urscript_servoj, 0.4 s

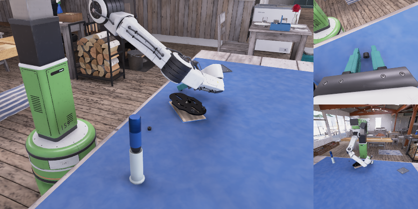R joints 11 60 -110 74 -58 77 -112, 559 323 25, -80 22 -56, 26 96 0, 30. Torso joints 408. Base. Camera 951 -876 557, -37 81 -46, 91 41 0
servoj([0.1986, 1.0528, -1.9111, 1.2840, -1.0091, 1.3491, -1.9506])
rq_move(175)
set_torso([0.408])
set_base([0.000, 0.000, 0.0000])

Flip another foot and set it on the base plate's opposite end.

servoj([0.1859, 1.2115, -1.9551, 1.5255, -1.2252, 1.1643, -1.6774])
